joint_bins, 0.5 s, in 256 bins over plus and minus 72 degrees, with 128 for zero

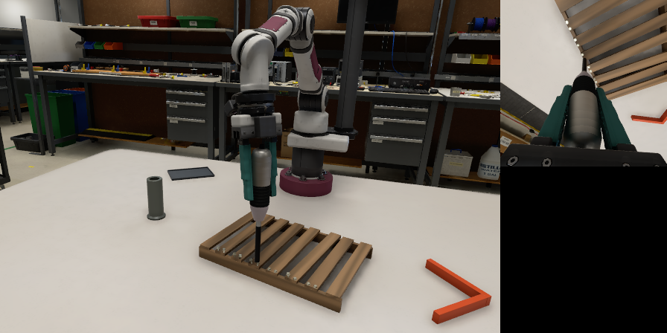R joints 5 44 65 -12 76 -74, 536 -15 184, 13 13 -98, -70 72 0, 36. Camera 1126 136 428, -91 -27 -31, -29 96 3

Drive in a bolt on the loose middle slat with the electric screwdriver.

128 128 128 128 128 128 82
